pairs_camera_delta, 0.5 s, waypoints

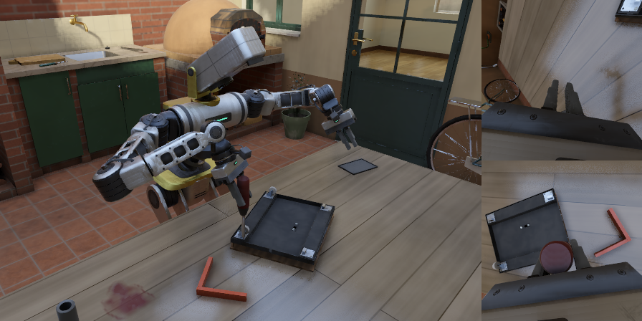R 10 106 1080, 40 88 24, -45 43 -78, 35. L 403 -57 1392, 50 86 12, -77 37 52, 15. Base. Camera 748, 1 -90 -43

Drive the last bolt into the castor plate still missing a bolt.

R: position x=+0 y=+1 z=-2 rotation rx=+0.4 ry=+0.0 rz=+0.0 grip=-10 | L: position x=+0 y=+1 z=+0 | base forward=+0 left=+0 turn_left=+0.0
